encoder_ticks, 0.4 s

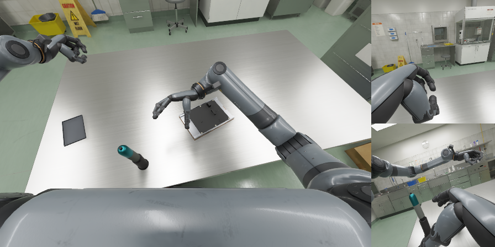R joints 32 29 -34 100 117 -82 -10, 377 50 184, -82 31 -48, 21 95 25, 96, tips 17 -13 122, 29 106 123, 6 107 124, -18 107 121. L joints 10 78 -7 86 -86 34 -158, 638 401 263, 37 -47 -80, -91 -35 -22, 1, tips 17 -34 108, 25 -59 109, 6 -44 75, -13 -40 67. Torso joints 635. Base. Head 0 60. Camera 117 0 613, 50 0 -87, 0 -100 0
2411,2382,1662,3189,3380,1120,1933,96,17,-13,122,29,106,123,6,107,124,-18,107,121,2159,2937,1973,3031,1072,2436,245,1,17,-34,108,25,-59,109,6,-44,75,-13,-40,67,635,0,0,2048,2047,2730

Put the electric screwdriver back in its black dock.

2380,2497,1780,3260,3348,1083,1698,96,17,-13,122,29,106,123,6,107,124,-18,107,122,2159,2937,1972,3031,1071,2435,245,1,17,-34,108,24,-59,109,6,-44,74,-13,-40,66,636,0,0,2048,2046,2730
